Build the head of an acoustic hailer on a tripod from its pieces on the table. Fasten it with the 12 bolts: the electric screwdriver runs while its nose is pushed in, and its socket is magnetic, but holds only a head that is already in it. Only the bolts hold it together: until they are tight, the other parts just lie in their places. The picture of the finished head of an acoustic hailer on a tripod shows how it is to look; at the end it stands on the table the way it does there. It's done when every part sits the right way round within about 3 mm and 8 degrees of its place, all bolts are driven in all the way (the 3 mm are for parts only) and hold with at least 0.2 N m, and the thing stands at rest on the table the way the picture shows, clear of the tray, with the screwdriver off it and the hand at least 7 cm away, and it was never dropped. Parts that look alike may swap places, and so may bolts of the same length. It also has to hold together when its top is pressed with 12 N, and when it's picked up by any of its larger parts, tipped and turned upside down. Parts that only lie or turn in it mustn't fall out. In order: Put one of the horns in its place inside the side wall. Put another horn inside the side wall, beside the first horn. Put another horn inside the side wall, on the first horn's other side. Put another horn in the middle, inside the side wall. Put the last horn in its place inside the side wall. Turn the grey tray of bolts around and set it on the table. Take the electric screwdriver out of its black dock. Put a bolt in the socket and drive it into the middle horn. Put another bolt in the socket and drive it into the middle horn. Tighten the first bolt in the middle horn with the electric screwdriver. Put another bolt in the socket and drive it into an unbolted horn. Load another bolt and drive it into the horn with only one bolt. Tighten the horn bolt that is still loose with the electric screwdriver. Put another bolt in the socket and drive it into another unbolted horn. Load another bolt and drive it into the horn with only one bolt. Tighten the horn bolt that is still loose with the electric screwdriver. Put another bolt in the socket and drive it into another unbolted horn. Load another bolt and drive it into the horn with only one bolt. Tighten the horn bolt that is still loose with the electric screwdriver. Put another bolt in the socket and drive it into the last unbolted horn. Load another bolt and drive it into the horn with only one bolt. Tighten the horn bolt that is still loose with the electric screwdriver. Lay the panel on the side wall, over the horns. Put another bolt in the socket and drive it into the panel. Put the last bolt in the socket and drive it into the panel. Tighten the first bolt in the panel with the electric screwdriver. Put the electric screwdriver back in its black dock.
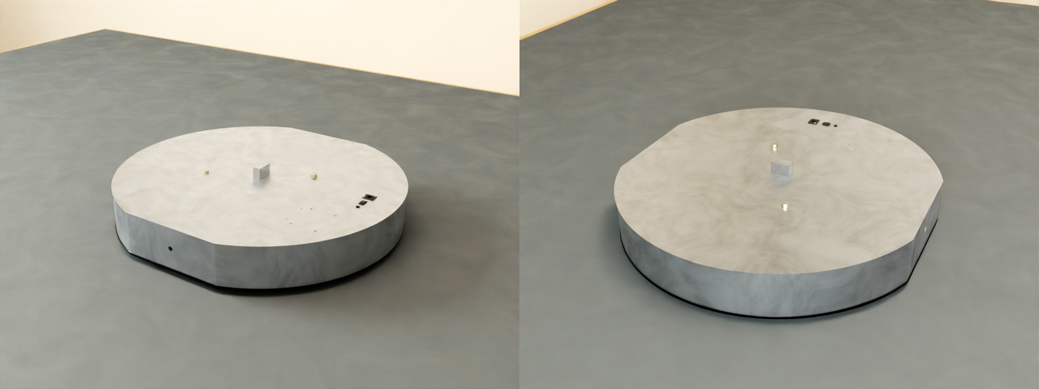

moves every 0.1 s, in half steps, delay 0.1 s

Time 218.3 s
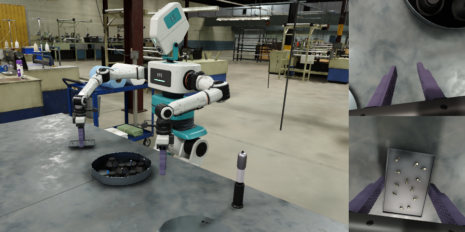C516 R367661649499600501533501405096e386564718 L493643529500600499503501600045e556560568

R520492509500462500500
R519494512500462500500
R520496514500460500500
R520494514500460500500
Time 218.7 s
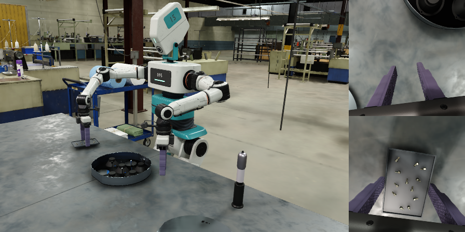C516 R373661652499600500563501422096e385564722 L493643529500600499503501600045e556560568

R520494514502460499500
R519494512502460499500
R521494511500462500500
R521494511499462498500
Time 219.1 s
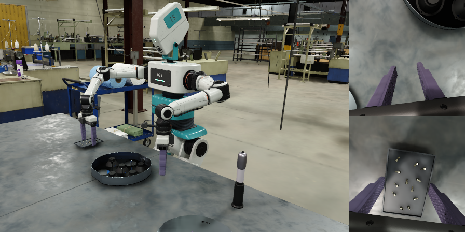C516 R377661654499600501582501442096e384563724 L493643529500600499503501600045e556560568

R519494512499460498500
R519494512500460500500
R519492512500462500500e498490508
R522492513500462500500
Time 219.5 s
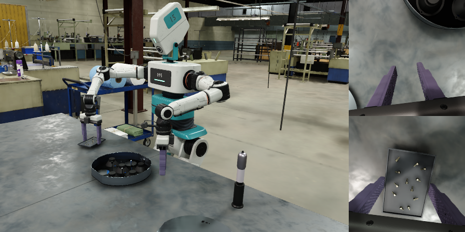C516 R381661657499600500595501470096e384562727 L493643529500600499503501600045e556560568

R522492513500460500500
R521494511500460500500
R519494512500462500500
R519496512500462500500
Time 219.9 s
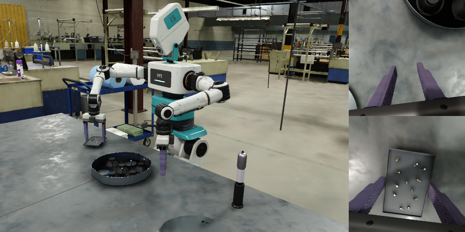C516 R386661660499600500600501500096e384562730 L493643529500600499503501600045e556560568

R519496512500460500500
R521496511500460500500
R519494512500460500500e499492505
R519492512500462500500
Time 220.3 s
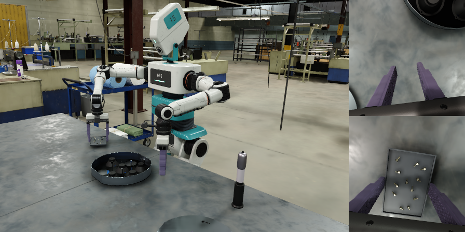C516 R390661663499600500595501531096e384561732 L493643529500600499503501600045e556560568

R519494512500462500500
R518496510502464499500
R515496510502468499500
R514496508500472500500
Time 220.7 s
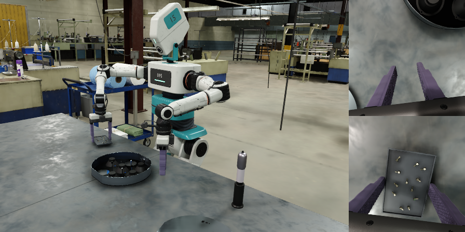C516 R395661666499600500581500559096e384561733 L493643529500600499503501600045e556560568

R511498507500476500500
R509498507500480500500
R509500507500484500500
R507502503500490500500
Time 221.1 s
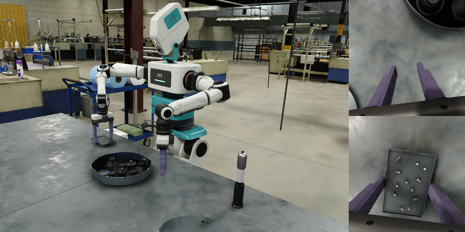C516 R397662668499600500570501571096e384561734 L493643529500600499503501600045e556560568

R502504503500494500500
R500502500
R500500500
R500498500
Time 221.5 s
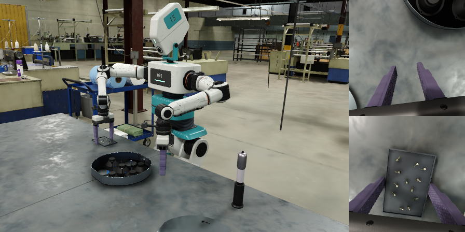C516 R397664668499600500568501573096e384562734 L493643529500600499503501600045e556560568

R500500500
hold
R502498499
hold
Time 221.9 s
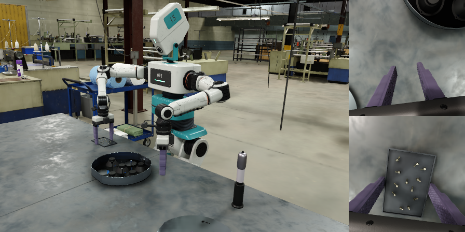C516 R397665668499600499568501573096e384562734 L493643529500600499503501600045e556560568

hold
hold
hold
hold
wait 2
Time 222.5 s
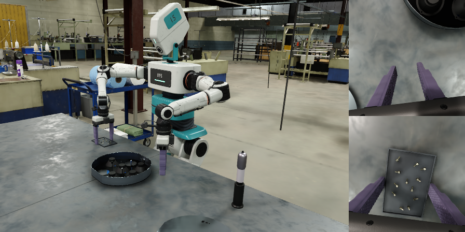C516 R397665668499600500568501573096e384562734 L493643529500600499503501600045e556560568

hold
hold
hold
R500504500500500500520
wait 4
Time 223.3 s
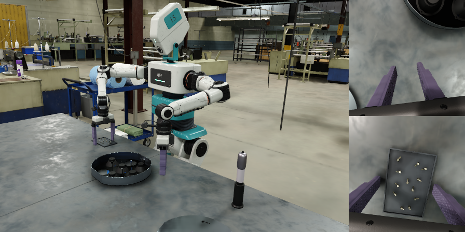C516 R397665668499600500568501573116e384562733 L493643529500600499503501600045e556560568

hold
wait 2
R502500503
R502490503e499488503
R502472503
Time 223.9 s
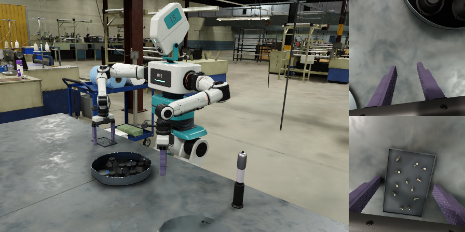C516 R397664668500600500568501573116e384562734 L493643529500600499503501600045e556560568

R500446500
R499426498
R499416498
R500420500
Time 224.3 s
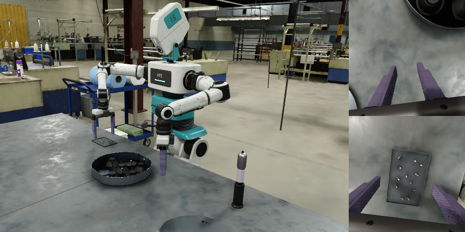C516 R397649668499600499568501573116e384555737 L493643529500600499503501600045e556560568

R500440500
R500462500e503478505
R500482500
hold
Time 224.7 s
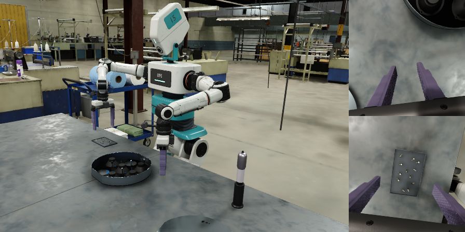C516 R397639668499600499568501573116e384550739 L493643529500600499503501600045e556561568

hold
hold
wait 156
L506494499500498500500
L514486496500494500500
